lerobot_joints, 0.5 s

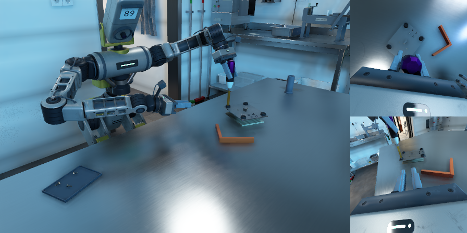R joints 72 42 -83 110 -69 12 -36, 458 50 113, 26 95 -18, 96 -27 2, 16. L joints 128 65 -107 110 -92 81 -130, 484 307 192, 51 4 -86, 8 -100 0, 32. Torso joints 232. Base. Camera 1217 -691 521, -68 61 -40, 67 75 0
{"right_j1.pos": 72.5, "right_j2.pos": 41.8, "right_j3.pos": -83.1, "right_j4.pos": 110.0, "right_j5.pos": -68.9, "right_j6.pos": 12.5, "right_j7.pos": -36.4, "right_grip.pos": 14, "left_j1.pos": 128.0, "left_j2.pos": 65.0, "left_j3.pos": -107.0, "left_j4.pos": 110.4, "left_j5.pos": -92.4, "left_j6.pos": 80.9, "left_j7.pos": -130.5, "left_grip.pos": 29, "t1.pos": 231.6, "forward.pos": 0.0, "left.pos": 0.0, "turn_left.pos": 0.0}

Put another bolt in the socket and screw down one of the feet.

{"right_j1.pos": 72.5, "right_j2.pos": 41.8, "right_j3.pos": -83.1, "right_j4.pos": 110.0, "right_j5.pos": -68.9, "right_j6.pos": 12.4, "right_j7.pos": -36.4, "right_grip.pos": 14, "left_j1.pos": 128.0, "left_j2.pos": 65.0, "left_j3.pos": -106.8, "left_j4.pos": 110.9, "left_j5.pos": -92.4, "left_j6.pos": 81.1, "left_j7.pos": -130.1, "left_grip.pos": 20, "t1.pos": 231.6, "forward.pos": 0.0, "left.pos": 0.0, "turn_left.pos": 0.0}
